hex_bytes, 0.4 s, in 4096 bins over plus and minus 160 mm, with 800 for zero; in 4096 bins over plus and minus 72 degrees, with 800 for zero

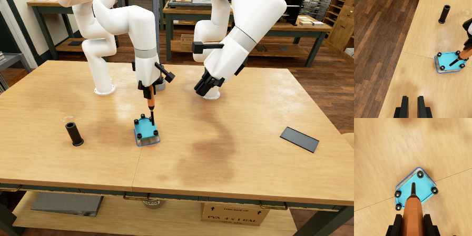R -106 417 663, 0 100 1, -43 0 -90, 27. L 83 307 515, -57 82 -11, -19 0 98, 11. Camera 1427, 0 64 77, 100 -1 0

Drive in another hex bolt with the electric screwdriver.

6106547DA800800800FF3800800800800800800DF8
